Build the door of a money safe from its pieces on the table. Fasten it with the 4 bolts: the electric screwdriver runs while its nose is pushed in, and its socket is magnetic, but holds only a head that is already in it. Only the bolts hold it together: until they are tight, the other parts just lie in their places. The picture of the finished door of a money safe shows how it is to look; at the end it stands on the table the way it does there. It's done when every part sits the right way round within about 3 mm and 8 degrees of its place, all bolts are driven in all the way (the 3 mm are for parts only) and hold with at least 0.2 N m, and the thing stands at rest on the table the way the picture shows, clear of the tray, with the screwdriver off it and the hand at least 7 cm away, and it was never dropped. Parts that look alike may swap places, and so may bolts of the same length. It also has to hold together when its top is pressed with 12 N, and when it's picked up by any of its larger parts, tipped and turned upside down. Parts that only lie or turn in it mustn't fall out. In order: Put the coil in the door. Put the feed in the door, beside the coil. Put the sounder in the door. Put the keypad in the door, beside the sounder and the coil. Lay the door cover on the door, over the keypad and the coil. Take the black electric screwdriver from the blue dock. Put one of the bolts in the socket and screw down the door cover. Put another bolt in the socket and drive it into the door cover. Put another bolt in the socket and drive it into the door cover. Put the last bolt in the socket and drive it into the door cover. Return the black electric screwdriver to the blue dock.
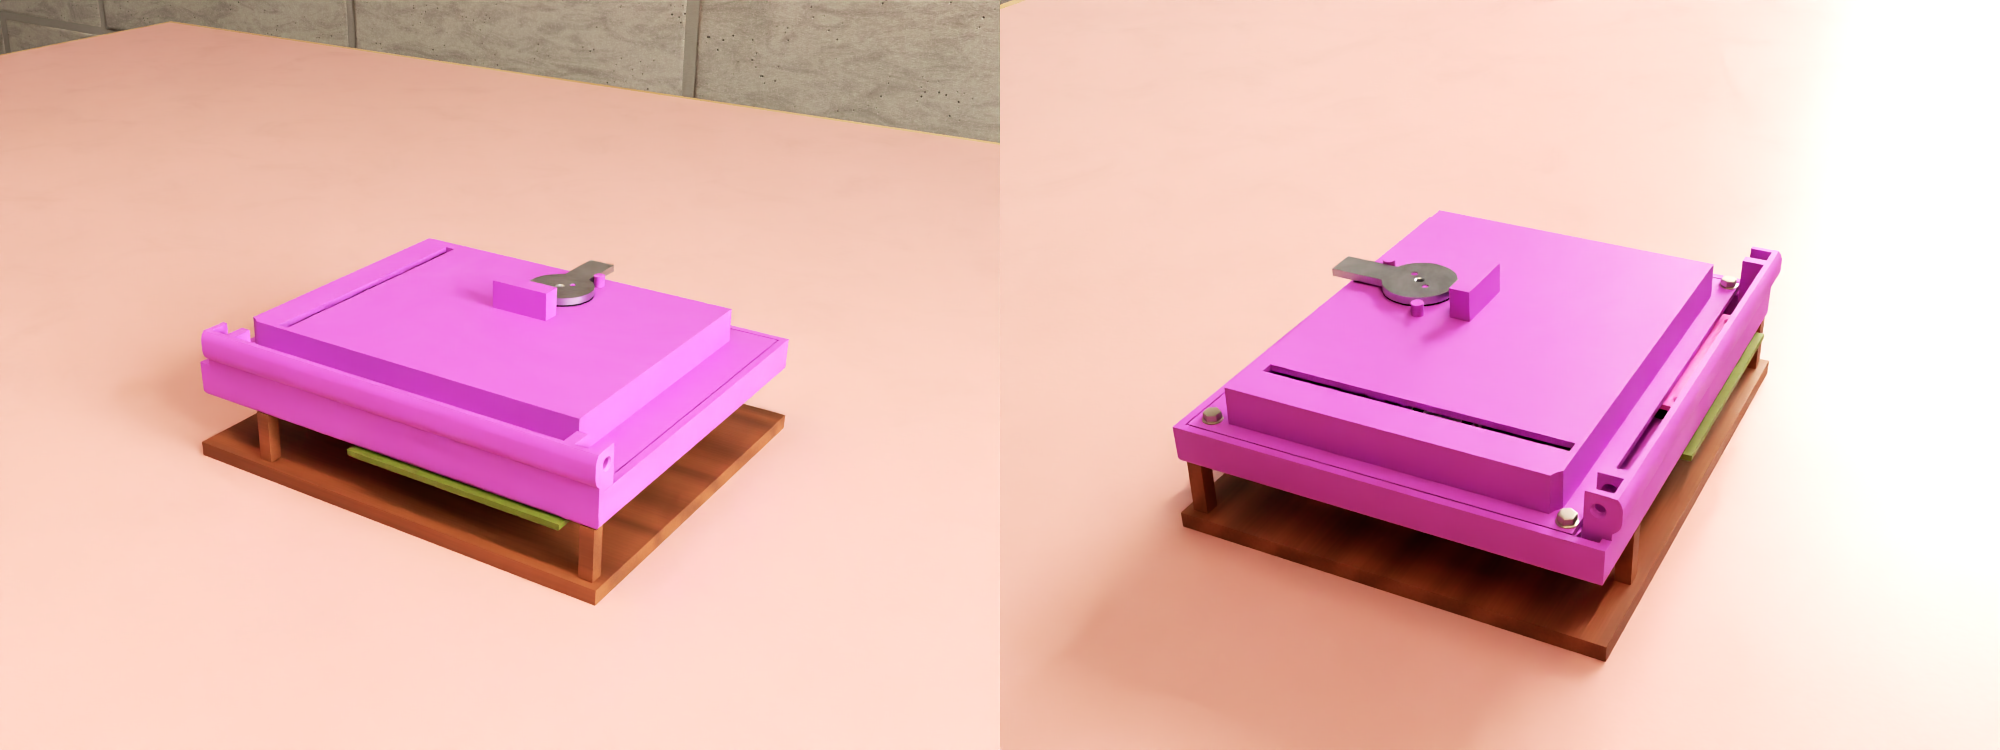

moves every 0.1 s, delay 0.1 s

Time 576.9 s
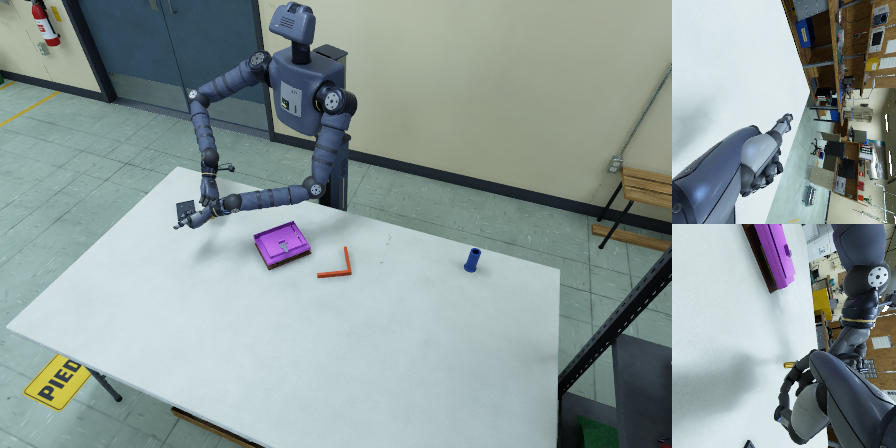C546 R365806571457585469555497416000t518539606i519551608m507545563r490543556l478542551e350734675 L350775536407483532534431564000t565405580i522468566m505471563r489471563l472462572e479767561

R506504499499486500500
R506504498500487500500
R505503498500489500500
R503503498499491500500
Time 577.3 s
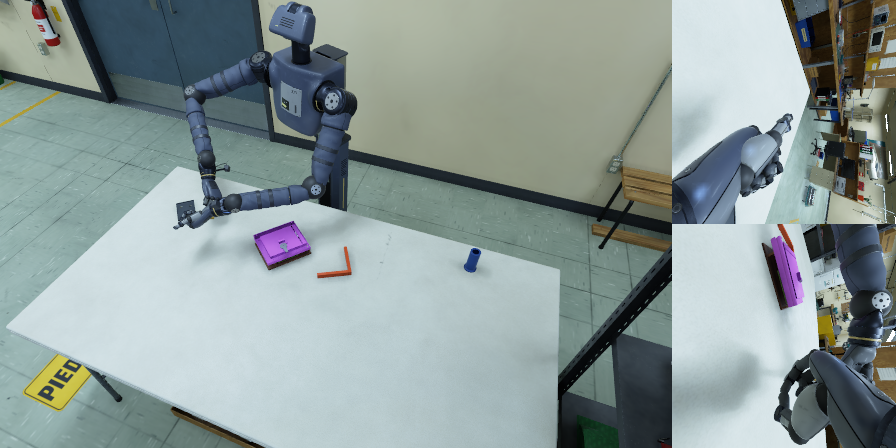C546 R368808570464584461570497429000t518539606i519551608m507545563r490543556l478542551e348726670 L350775536407483532534431564000t565405580i522468566m505471563r489471563l472462572e479767561

R504503498499491500500
R504503498500491500500
R504502498500491500500
R503502498500492500500
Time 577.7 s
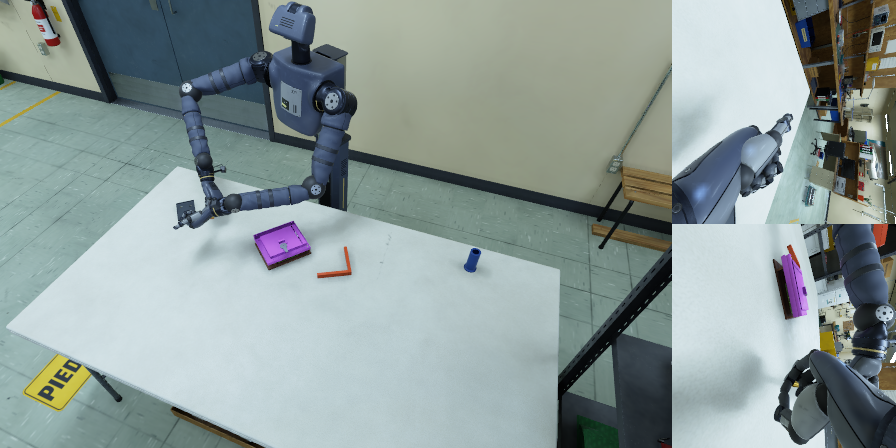C546 R369809568469584455579496439000t518539606i519551608m507545563r490543556l478542551e347718662 L350775536407483532534431564000t565405580i522468566m505471563r489471563l472462572e479767561

R503503499500492500500
R503503499500491501500
R503503498500491501500
R503503498500490500500
